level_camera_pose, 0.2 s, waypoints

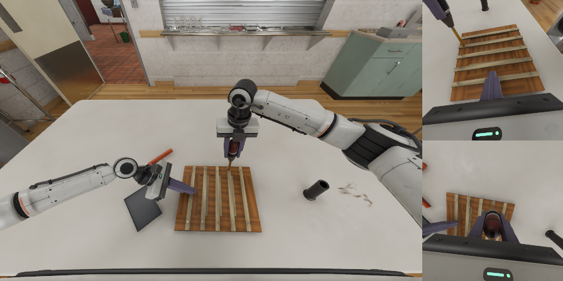R 82 449 334, 0 100 0, 100 0 1, 37. L -80 559 231, 72 70 0, -1 1 -100, 0. Base. Head 0 48. Camera 593, 0 74 67, 100 0 0
R521612334500600500600500501037 L480640308572570500499501400000 B500500500 E500500

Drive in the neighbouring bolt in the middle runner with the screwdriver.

R521614334500600500600500501000 L480642307571571499499500400000
